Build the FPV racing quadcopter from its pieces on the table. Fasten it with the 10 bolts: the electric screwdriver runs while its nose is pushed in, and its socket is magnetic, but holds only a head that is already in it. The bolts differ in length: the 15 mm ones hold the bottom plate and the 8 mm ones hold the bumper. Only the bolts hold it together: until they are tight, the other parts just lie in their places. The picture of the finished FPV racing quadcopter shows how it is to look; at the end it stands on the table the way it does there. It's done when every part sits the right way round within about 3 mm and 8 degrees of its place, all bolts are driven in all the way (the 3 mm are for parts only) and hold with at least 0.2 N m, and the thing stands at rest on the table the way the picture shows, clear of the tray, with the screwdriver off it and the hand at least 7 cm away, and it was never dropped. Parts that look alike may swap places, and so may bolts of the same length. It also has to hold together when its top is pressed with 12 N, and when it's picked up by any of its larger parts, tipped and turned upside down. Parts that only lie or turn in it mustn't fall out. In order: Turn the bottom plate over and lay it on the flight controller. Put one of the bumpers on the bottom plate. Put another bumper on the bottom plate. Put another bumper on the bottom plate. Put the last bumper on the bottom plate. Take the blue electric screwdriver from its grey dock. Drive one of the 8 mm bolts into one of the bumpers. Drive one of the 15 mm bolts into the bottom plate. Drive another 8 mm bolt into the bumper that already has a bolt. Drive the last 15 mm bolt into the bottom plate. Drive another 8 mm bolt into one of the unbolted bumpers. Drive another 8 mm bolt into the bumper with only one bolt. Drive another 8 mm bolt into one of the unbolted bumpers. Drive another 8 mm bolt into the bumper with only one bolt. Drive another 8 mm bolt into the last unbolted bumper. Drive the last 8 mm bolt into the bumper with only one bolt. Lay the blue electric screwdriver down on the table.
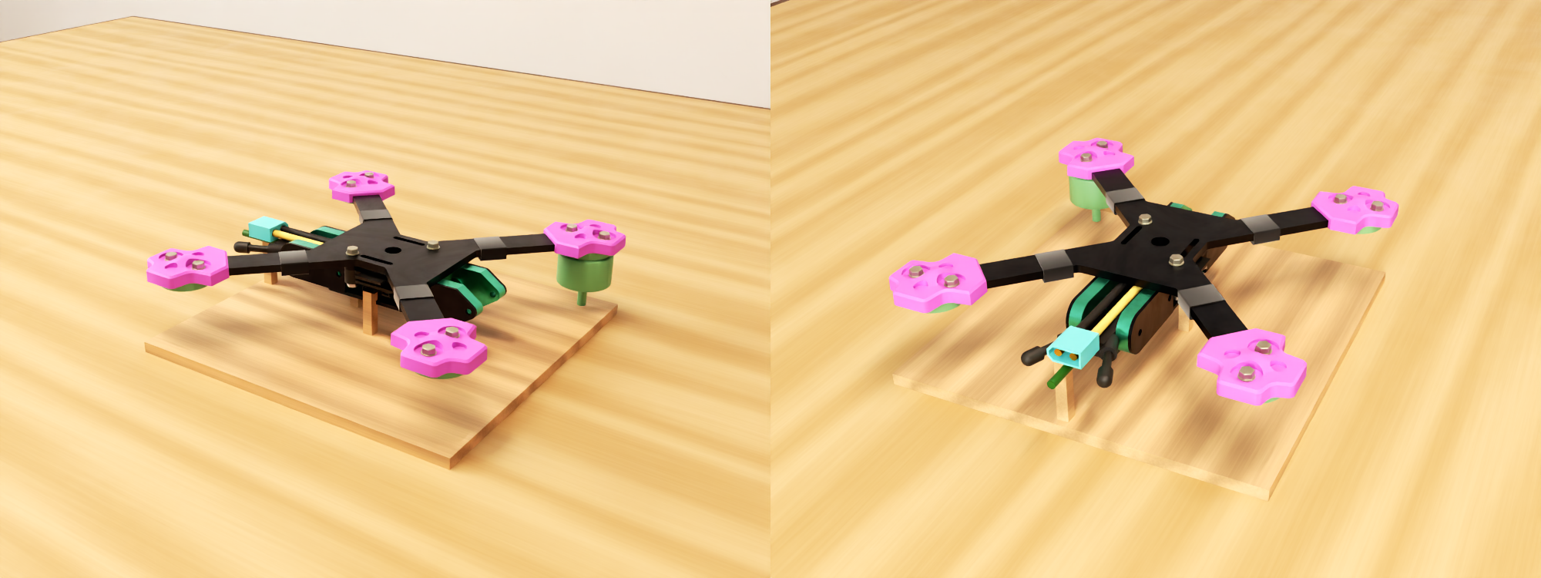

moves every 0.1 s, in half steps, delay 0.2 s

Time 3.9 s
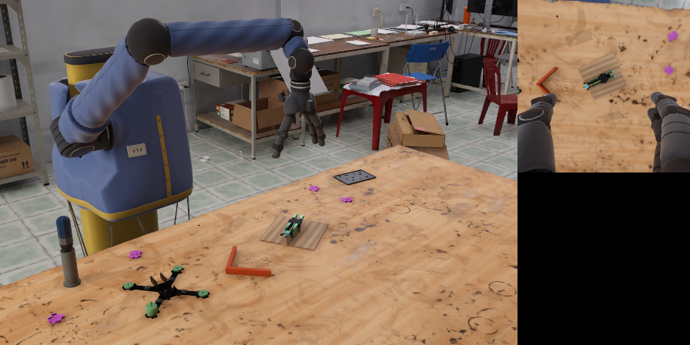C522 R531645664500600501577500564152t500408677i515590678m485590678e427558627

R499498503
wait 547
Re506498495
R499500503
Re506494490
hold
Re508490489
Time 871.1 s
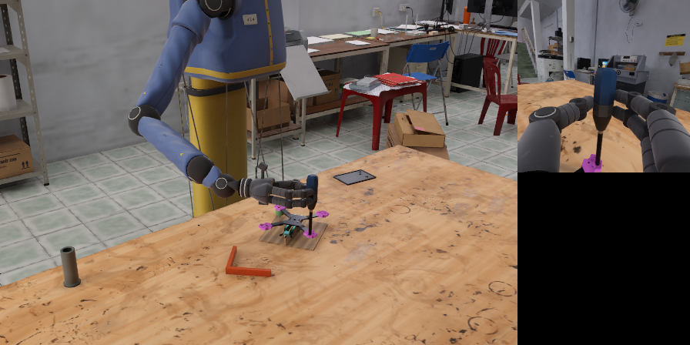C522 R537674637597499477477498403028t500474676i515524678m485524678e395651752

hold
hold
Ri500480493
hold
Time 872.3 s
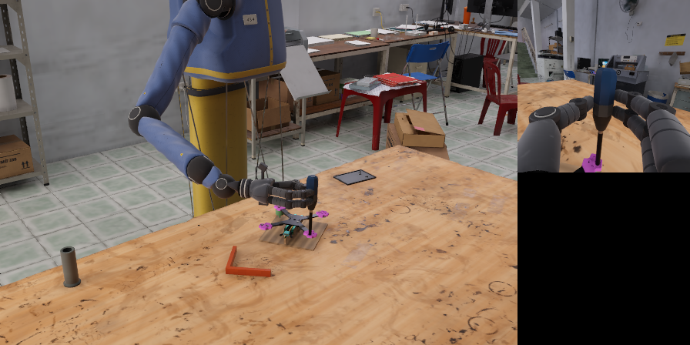C522 R537674637597499477477498403028t500474676i515524678m485524678e395651752

hold
R498506505
hold
R500504504
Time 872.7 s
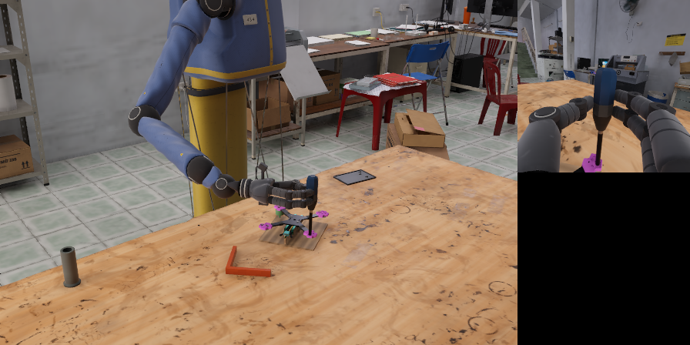C522 R537675637597499477477498403028t500474676i515524678m485524678e395651752

hold
Ri500479492
R499506503t500520493i500477491m500480493
Rt500522492i500479492
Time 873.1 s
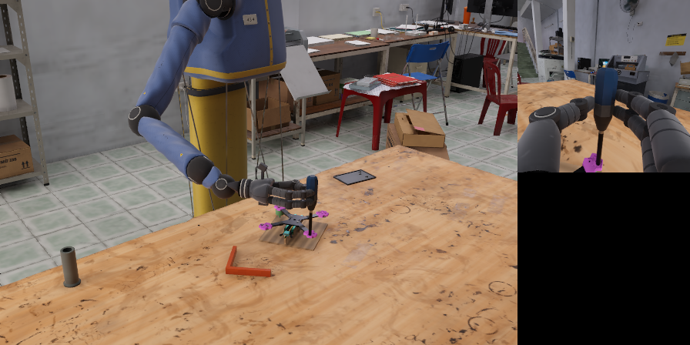C522 R537675637597499477477498403028t500475676i515525678m485524678e395651752

hold
Rt500523491m500482494
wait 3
R504502503501500502500
R510496502502500508500
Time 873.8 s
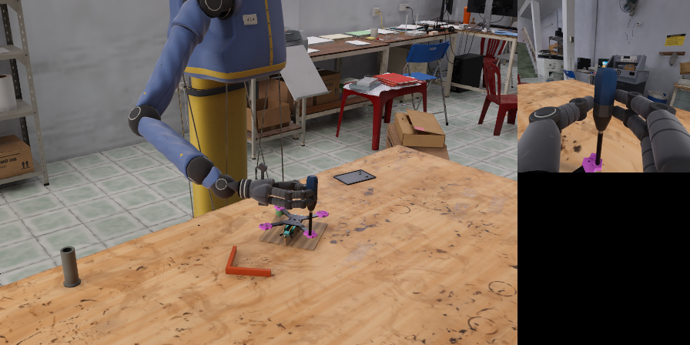C522 R537675637597499477477498403028t500474676i515525678m485524678e395651752

R520492499503500516500
R530490497506500526500
R539492497508500531500
R541494493508500536500
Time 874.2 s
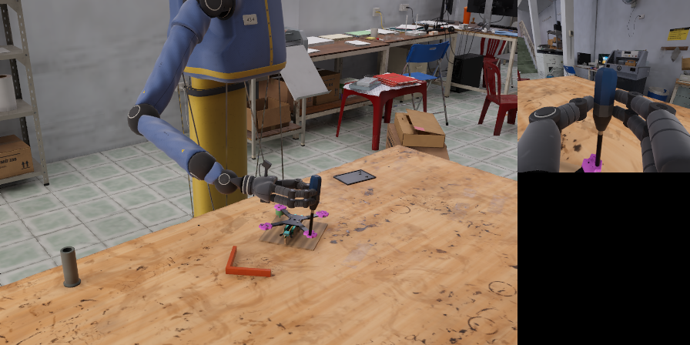C522 R542674636596513477477498403028t500474676i515525678m485524678e395648748

R545498492508500536500
R543498493508500536500
R538496495507500532500
R530488497505500524500
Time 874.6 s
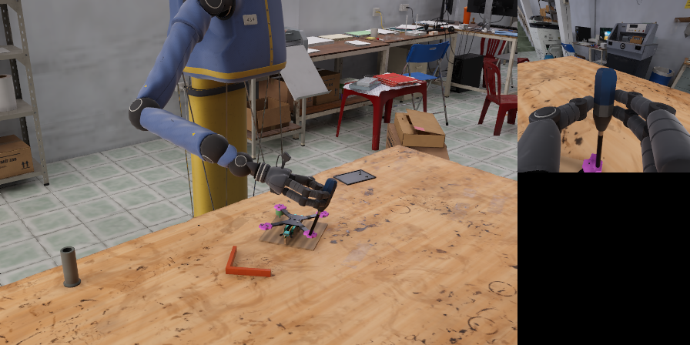C522 R550675634591535478477498403028t500474676i515525678m485524678e401639738

R525478497502500514500
R521464497501500506500
R515464499
R507476501
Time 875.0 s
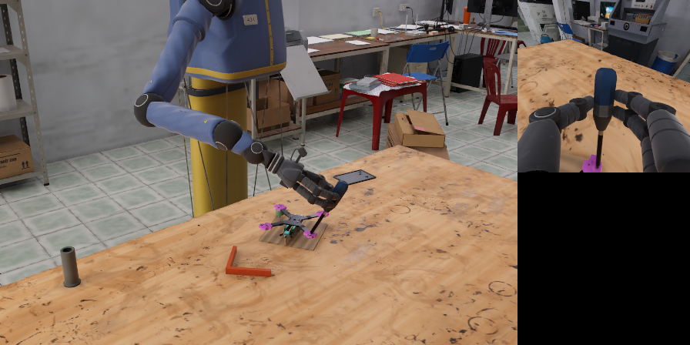C522 R555672632586547479477498403028t500474676i515525678m485524678e406634731

hold
hold
hold
hold
hold
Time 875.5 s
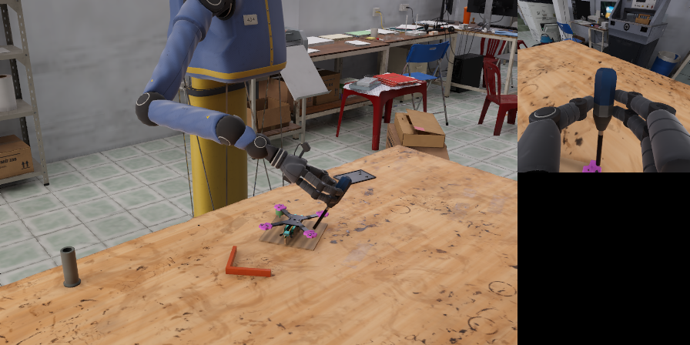C522 R556670632586547479477498403028t500474676i515525678m485524678e407633731

hold
hold
hold
hold
hold
hold
hold
hold
hold
hold
hold
hold
hold
hold
hold
Ri500479492
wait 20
Rt500522492
hold
hold
Rt500523491
Ri500480492
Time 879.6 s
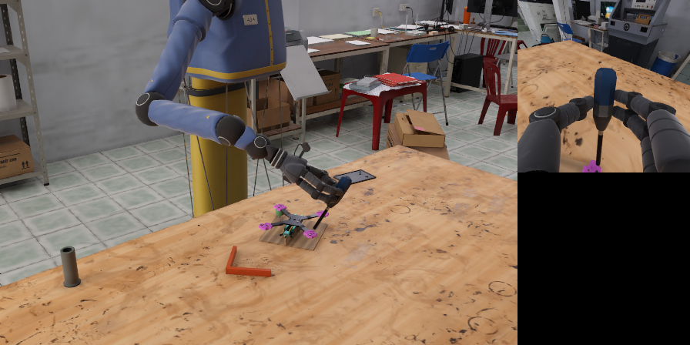C522 R556670632586547479477498403028t500474677i515524678m485524678e407633731

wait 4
R499492503
R501482506
R502472513
R505470529501500502500
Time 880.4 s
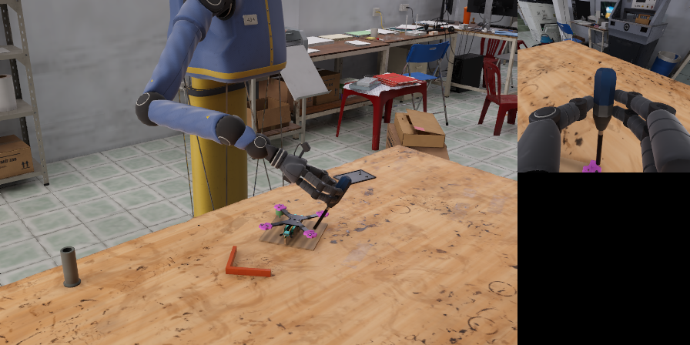C522 R556668632586547479477498403028t500474677i515524677m485524678e407633731

R511474546502496504500e492492497
R518482565503490510500
R522486578502482517500
R528490586504476522500
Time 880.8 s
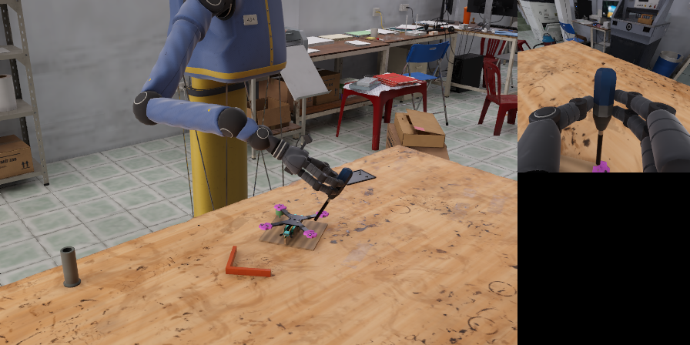C522 R558665641585550482480499402028t500474677i515524677m485524678e405631730

R533494591503474525500
R533496595502472528500
R531494601502472528500
R531494601500472527500
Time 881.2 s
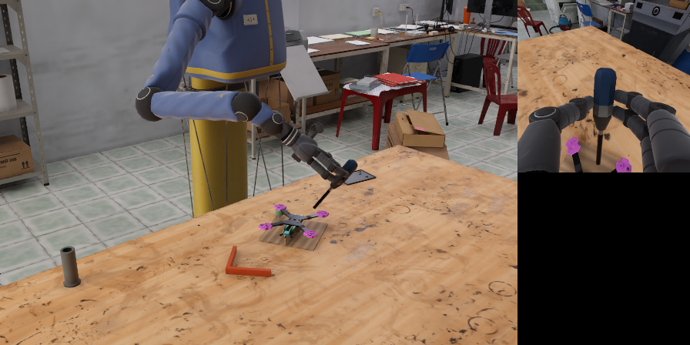C522 R564665660577564497498498400028t500474677i515524677m485524678e411626725

R532498602500472527500
R532500602498472528500e568470470
R533498606498472528500e564450462
R530496603495474527500
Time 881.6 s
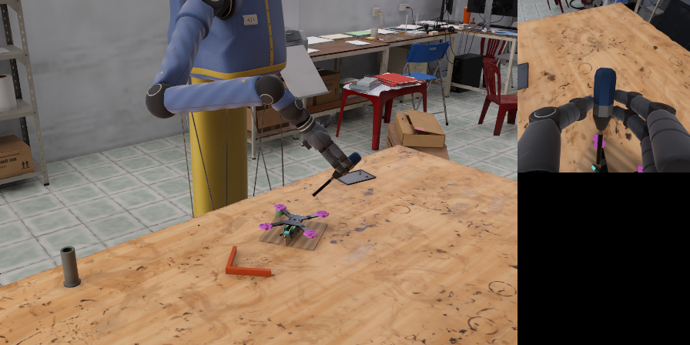C522 R571666681563577510517499401028t500474677i515524677m485524678e422622719

R529498602495474527500e574458469
R531508601493474528500m500482493e576442464
R531518596491472527500e578424460
R528534591491472527500e581424465
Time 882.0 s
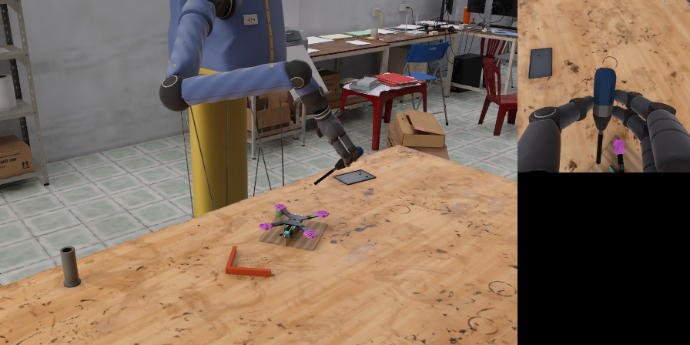C522 R577668702545588516535499406028t500474677i515524677m485524678e435611712

R528546582490474525500i500481493e589428473
R523558571489474523500e592430480
R518566565487474524500e596432487
R514578557486474522500e603438493
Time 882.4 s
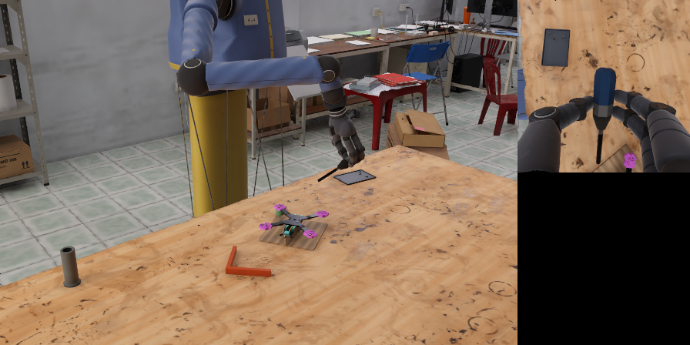C522 R582681720522596515554501416028t500474677i515524677m485524678e453596706

R514586551484474521500e606460504
R513584545483476519500e603486515
R514572542484478517500e598486519
R512560534488482512500e580494519
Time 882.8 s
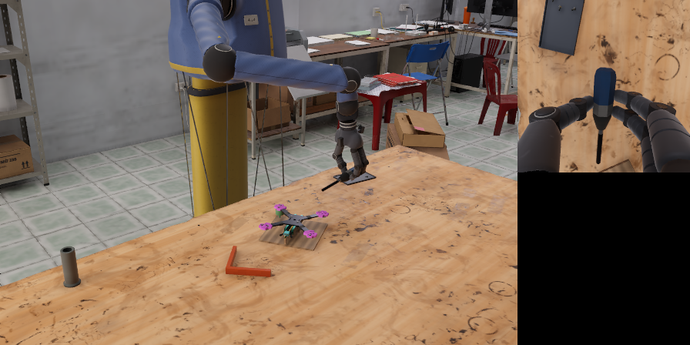C522 R585700730506600507568501427028t500474677i515524677m485524678e474587707

R511542523491488509500
R503534516
R503526510
R500514504
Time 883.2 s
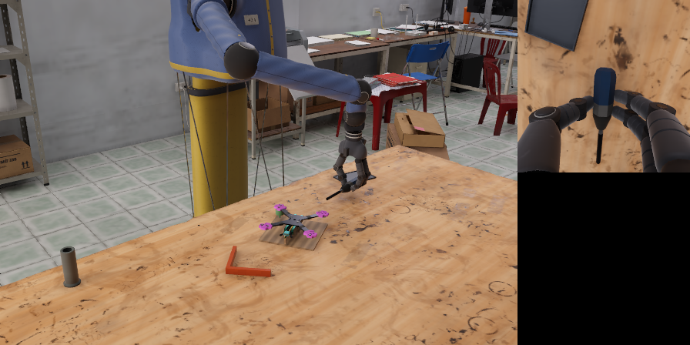C522 R586710734500600502573502432028t500474677i515524677m485524678e487588710

hold
hold
hold
hold
hold
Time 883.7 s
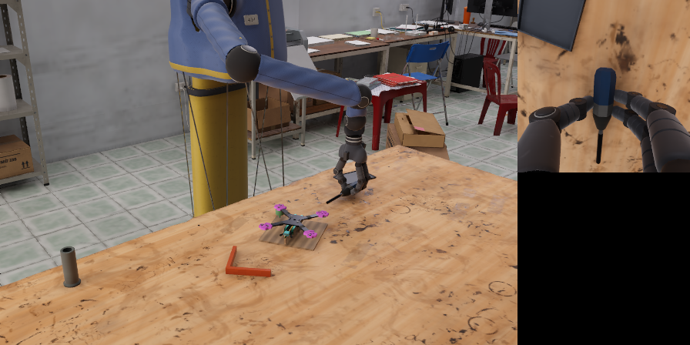C522 R587712734500600502573501432028t500474677i515524677m485524678e487590710

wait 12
R500498504496500500500
R501502502491500500500
R501506502
R499504503496500500500
R496504502
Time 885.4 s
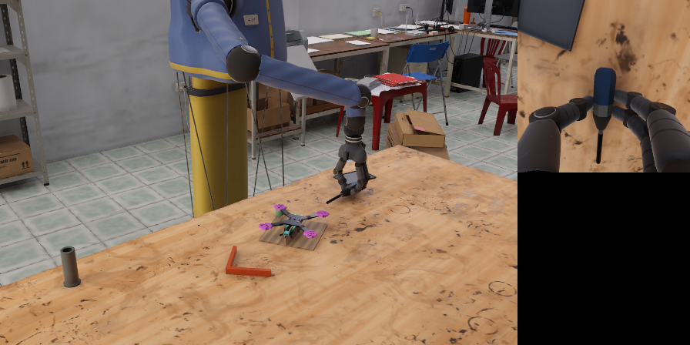C522 R587713734500600498573499432028t500474677i515524677m485524678e488590711

R498502501
R498502501
R501502502
R501502502
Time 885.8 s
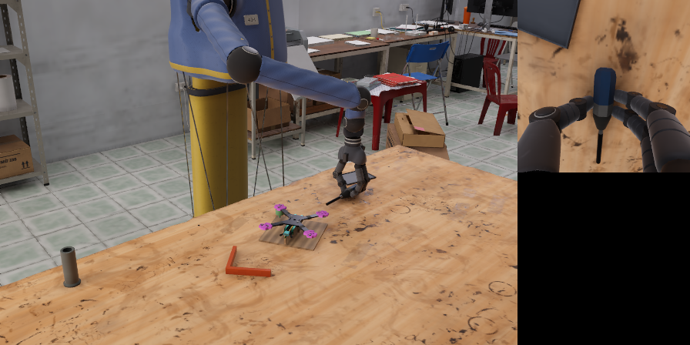C522 R586715734500600497573498432028t500474677i515524677m485524678e488591711

R499494503
hold
Rt500524491
hold
